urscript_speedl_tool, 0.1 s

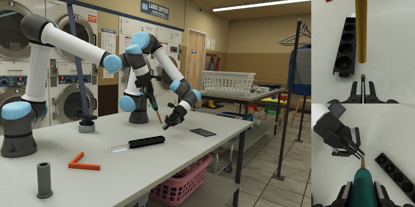R -15 185 1254, 36 90 24, -14 31 -94, 32. L 75 359 1316, -65 63 -43, -55 0 84, 2. Camera 1196, 1 17 99, 100 -4 0

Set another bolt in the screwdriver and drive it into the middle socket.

speedl(in_tool([0.000, 0.000, 0.000, 0.00, 0.00, 0.00]), a=5) # right
rq_move(188) # right
speedl(in_tool([0.000, 0.000, 0.000, 0.00, 0.00, 0.00]), a=5) # left
rq_move(255) # left
